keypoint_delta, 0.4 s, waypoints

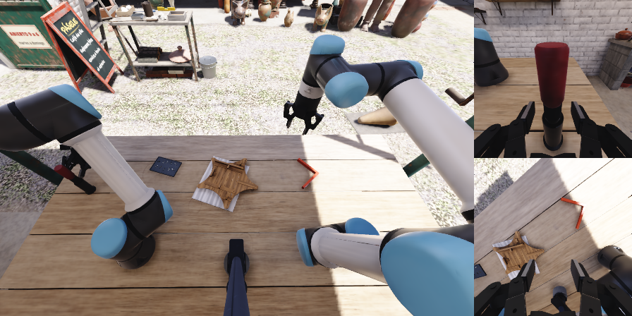R 228 491 501, -1 100 0, 82 1 -57, 56. L -744 725 436, 1 30 -95, -100 1 -1, 56. Camera 855, 0 81 59, 100 0 0

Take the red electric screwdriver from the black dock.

R500500500 L502505480497502501497503500
